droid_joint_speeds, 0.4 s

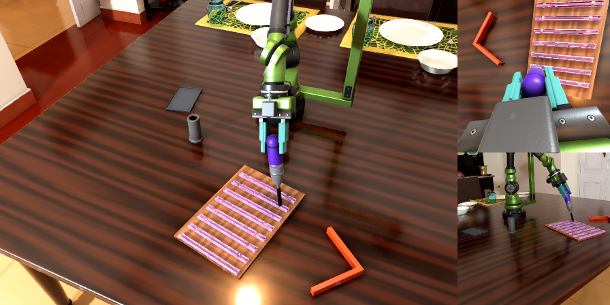R joints -39 -1 -25 126 1 28 -1, 392 108 188, 49 19 -85, 6 -98 -18, 35. Camera 1064 321 819, -66 -33 -68, -41 91 -4

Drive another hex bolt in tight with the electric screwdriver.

[-0.11, 0.42, 0.09, -0.65, -0.62, 0.79, 0.29, 1.00]
